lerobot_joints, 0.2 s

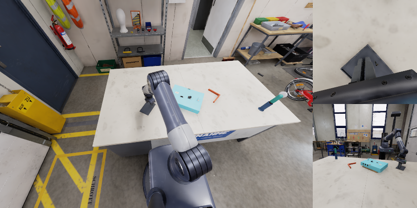R joints -16 76 59 -11 44 -96, 617 133 18, 6 -12 -99, -86 -50 1, 6. Torso joints 586. Base. Head -6 54. Camera 15 147 842, 58 -6 -81, -10 -99 0
{"j1.pos": -16.4, "j2.pos": 76.1, "j3.pos": 58.6, "j4.pos": -10.9, "j5.pos": 44.0, "j6.pos": -96.3, "grip.pos": 6, "t1.pos": 586.4, "forward.pos": 0.0, "left.pos": 0.0, "turn_left.pos": 0.0, "pan.pos": -5.9, "tilt.pos": 53.9}

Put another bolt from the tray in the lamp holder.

{"j1.pos": -16.3, "j2.pos": 76.6, "j3.pos": 58.1, "j4.pos": -10.9, "j5.pos": 44.0, "j6.pos": -96.3, "grip.pos": 4, "t1.pos": 586.4, "forward.pos": 0.0, "left.pos": 0.0, "turn_left.pos": 0.0, "pan.pos": -5.9, "tilt.pos": 53.9}
